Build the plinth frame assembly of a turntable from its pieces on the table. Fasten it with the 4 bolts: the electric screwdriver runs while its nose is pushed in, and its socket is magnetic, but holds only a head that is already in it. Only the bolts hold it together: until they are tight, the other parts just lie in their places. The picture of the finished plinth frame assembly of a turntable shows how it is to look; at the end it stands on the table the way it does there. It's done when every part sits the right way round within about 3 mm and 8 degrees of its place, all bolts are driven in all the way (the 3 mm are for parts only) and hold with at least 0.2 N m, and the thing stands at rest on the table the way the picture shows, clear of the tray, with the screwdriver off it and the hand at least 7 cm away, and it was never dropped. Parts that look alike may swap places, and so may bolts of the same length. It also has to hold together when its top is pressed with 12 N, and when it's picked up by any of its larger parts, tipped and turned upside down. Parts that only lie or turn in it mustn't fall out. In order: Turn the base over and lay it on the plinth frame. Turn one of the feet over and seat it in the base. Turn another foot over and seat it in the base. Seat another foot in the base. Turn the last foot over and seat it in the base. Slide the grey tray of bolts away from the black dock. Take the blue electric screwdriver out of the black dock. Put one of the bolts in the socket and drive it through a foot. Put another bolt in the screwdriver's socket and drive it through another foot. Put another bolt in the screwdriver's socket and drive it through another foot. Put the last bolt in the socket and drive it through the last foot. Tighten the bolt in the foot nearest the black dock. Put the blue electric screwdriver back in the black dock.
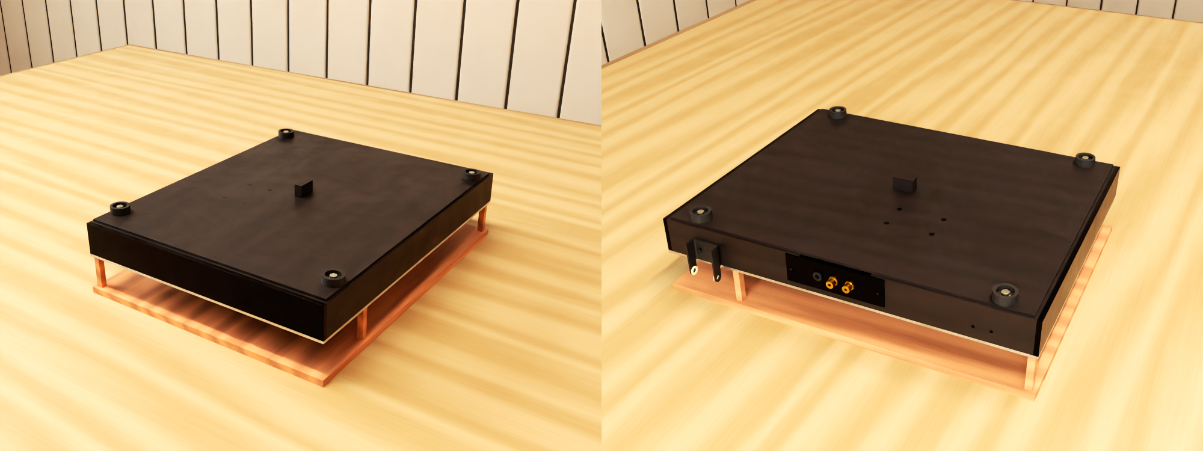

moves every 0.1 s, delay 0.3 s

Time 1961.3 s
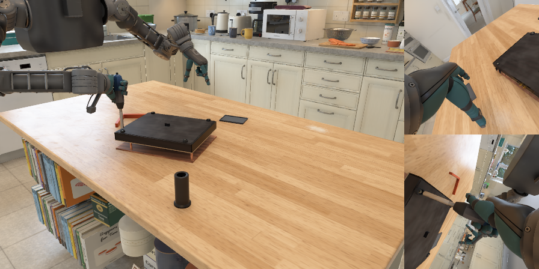C522 R434574538582533546451503587000t566596578i521532576m505529562r489530563e320549498 L489580604500600500415500553072t515513623i515394624m506456575r490460566e445559701

hold
hold
hold
hold
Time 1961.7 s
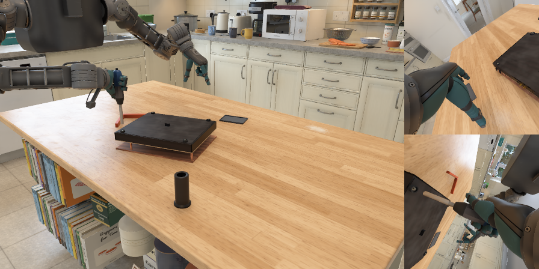C522 R434571538582533546451503587000t566596578i521532576m505529562r489530563e320548498 L489580604500600500415500553072t515513623i515394624m506456575r490460566e445559701

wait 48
R501498499
R505496497500502501500
R511493494500505500500
R520491490500508500500
R528491486499510500500
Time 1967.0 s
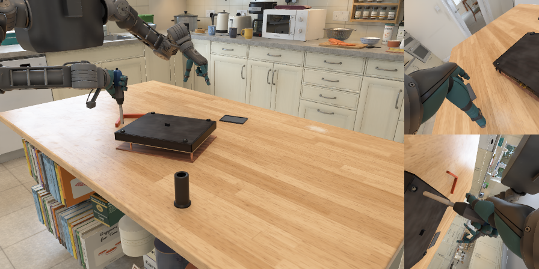C522 R434571538583533546451503587000t566596578i521532576m505529562r489530563e320548498 L489580604500600500415500553072t515513623i515394624m506456575r490460566e445559701

R536491482499513501500
R540493478499516500500
R541496476500517500500
R541498474499517500500
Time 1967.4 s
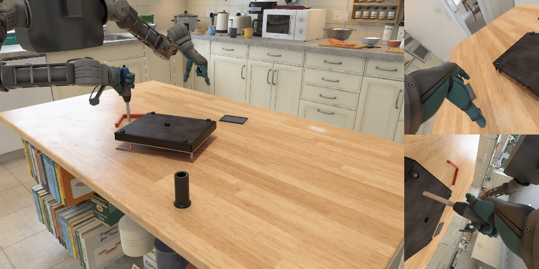C522 R444568533587533536461503592000t566596578i521532576m505529562r489530563e323547498 L489580604500600500415500553072t515513623i515394624m506456575r490460566e445559701

R542497475499518500500
R544497475499518500500
R545500476500518501500
R545502476500518501500
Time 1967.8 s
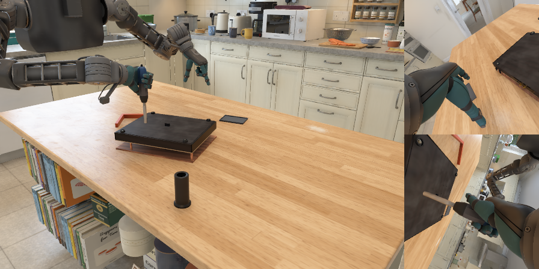C522 R461566522593533515483504598000t566596578i521532576m505529562r488530563e332546499 L489580604500600500415500552072t515513623i515394624m506456575r490460566e445559701

R543504477499518500500
R539506478499517500500
R533508483499514500500
R525509488500510500500
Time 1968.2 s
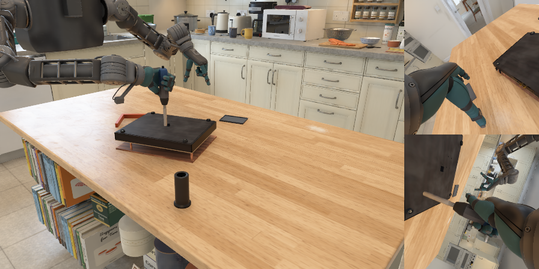C522 R479566512594533492508503600000t565596578i521532576m505529562r488530563e344544502 L489580604500600500415500552072t515513623i515394624m506456575r490460566e445559701

R516509493500506501500
R508507496500504501500
R503503498
hold
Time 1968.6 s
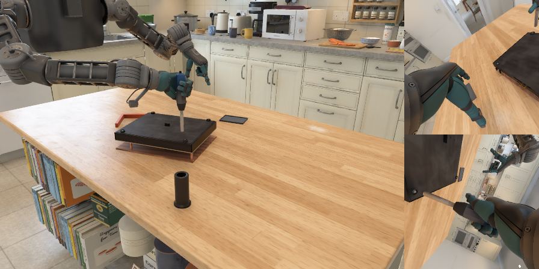C522 R491570505591533476524504597000t566596578i521532576m505529562r488530563e354543508 L489580604500600500415500552072t515513623i515394624m506456575r490460566e445559701

hold
hold
R500500500
hold
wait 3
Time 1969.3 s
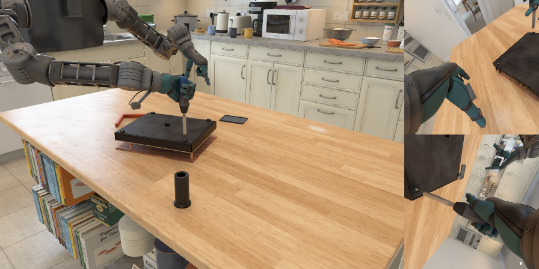C522 R492571504591533473527504596000t566596578i521532576m505529562r488530563e356543509 L489580604500600500415500553072t515513623i515394624m506456575r490460566e445559701

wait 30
R501501500
R502502501
R502504501
R501505501
R500506500
R500506500
R501506500
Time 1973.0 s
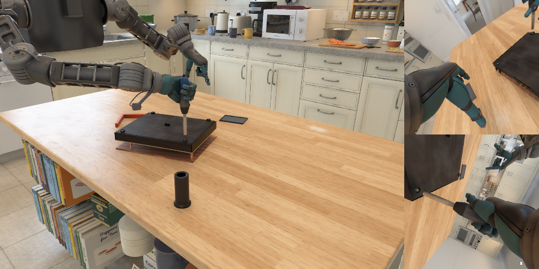C522 R493572504591533474527504596000t565596578i521532576m505529562r488530563e357544510 L489580604500600500415500553072t515513623i515394624m506456575r490460566e445559701

R501505500
R501504500
R500503499
R500502500
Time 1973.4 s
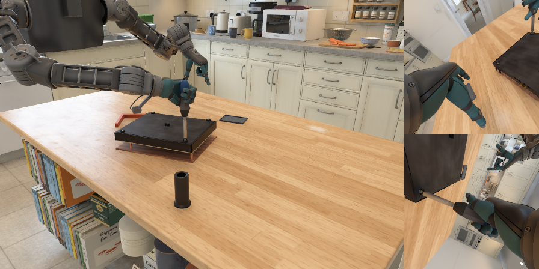C522 R493575504591533474527504596000t566596578i521532576m505529562r488530563e358545511 L489580604500600500415500553072t515513623i515394624m506456575r490460566e445559701

R500502500
R501502501
R501503500
hold
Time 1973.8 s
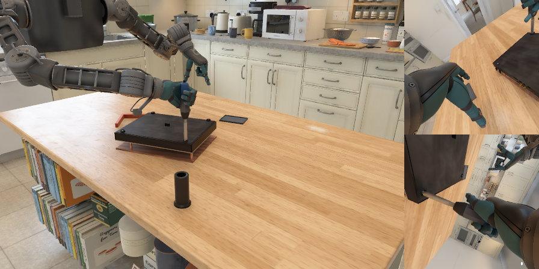C522 R493577504591533474527504596000t566596578i521532576m505529562r488530563e358546512 L489580604500600500415500553072t515513623i515394624m506456575r490460566e445559701

R500499500
hold
hold
hold
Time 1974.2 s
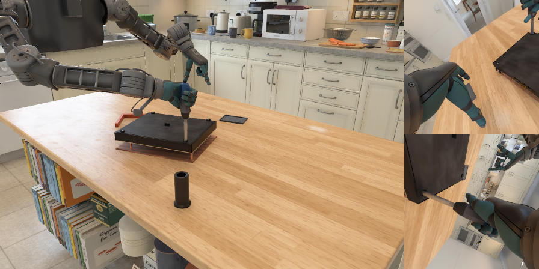C522 R494577504590533474527504596000t565596578i521532575m505529562r488530563e358546512 L489580604500600500415500553072t515513623i515394624m506456575r490460566e445559701

hold
hold
hold
hold
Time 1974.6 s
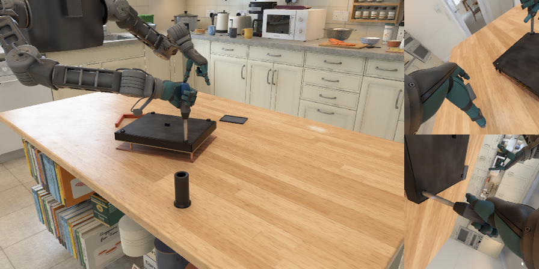C522 R493577505591533474527504596000t565596578i521532575m505529562r488530563e358546512 L489580604500600500415500553072t515513623i515394624m506456575r490460566e445559701

R500500500
hold
hold
R500501499
R501501500
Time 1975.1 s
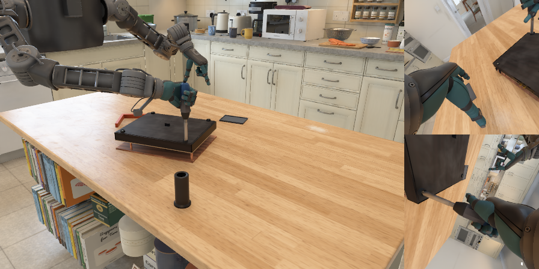C522 R493577505591533474527504596000t565596578i521532575m505529562r488530563e358546512 L489580604500600500415500553072t515513623i515394624m506456575r490460566e445559701

R501501501
R500501502
R498500503
R497500501
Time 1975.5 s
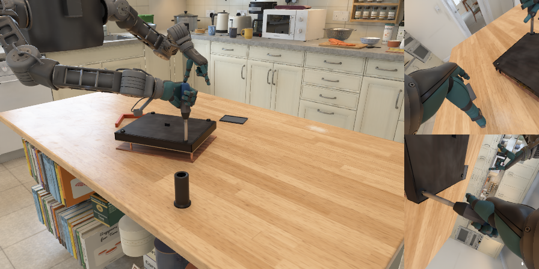C522 R494577505591533474527504596000t565596578i521532575m505529562r488530563e358546512 L489580604500600500415500553072t515513623i515394624m506456575r490460566e445559701

R497500498
R499500496
R501500496
R503500498
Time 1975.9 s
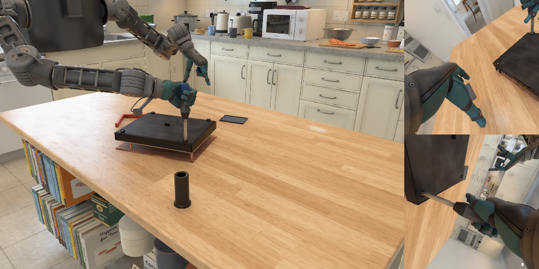C522 R493577505591533474527504596000t565596578i521532575m505529562r488530563e358546512 L489580604500600500415500553072t515513623i515394624m506456575r490460566e445559701

R503500501
R502500503
R501500504
R499500503
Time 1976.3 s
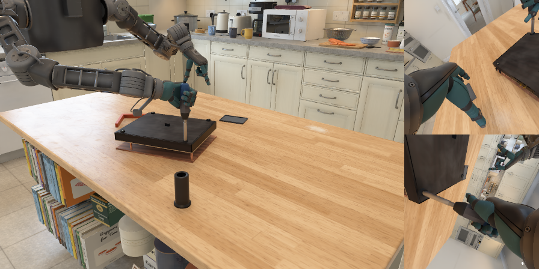C522 R493577504590534474527504596000t565596578i521532575m505529562r488530563e358546512 L489580604500600500415500553072t515513623i515394624m506456575r490460566e445559701

R498500501
R498500499
R499500498
R500501499
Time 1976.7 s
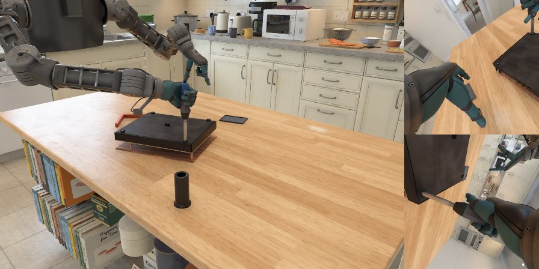C522 R493577505590534473526505596000t566596578i521532575m505529562r488530563e358545512 L489580604500600500415500553072t515513623i515394624m506456575r490460566e445559701

R501501500
R501502501
R501503501
R501504501
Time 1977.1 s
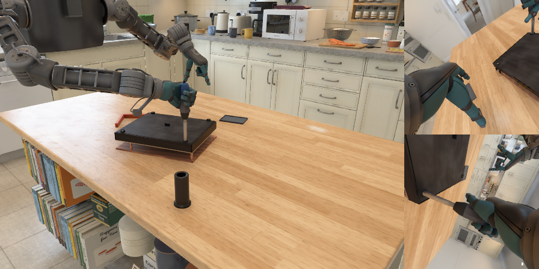C522 R493577505591533474526504596000t565596578i521532575m505529562r488530563e358546512 L489580604500600500415500553072t515513623i515394624m506456575r490460566e445559701

R500505501
R500505501
hold
hold
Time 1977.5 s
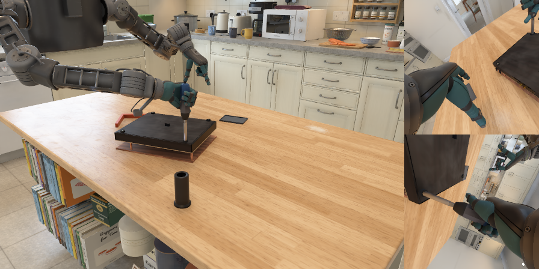C522 R494577505590534474527504596000t565596578i521532575m505529562r488530563e359545512 L489580604500600500415500553072t515513623i515394624m506456575r490460566e445559701

R500502501
hold
hold
hold
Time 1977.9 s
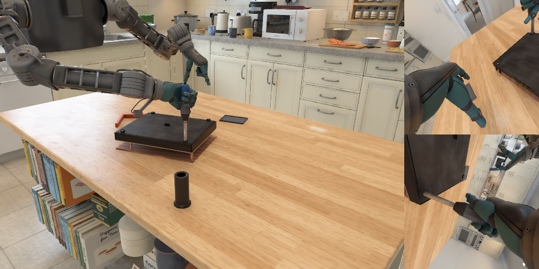C522 R494578505590534474526504596000t565596578i521532575m505529562r488530563e359546512 L489580604500600500415500553072t515513623i515394624m506456575r490460566e445559701

hold
hold
hold
hold
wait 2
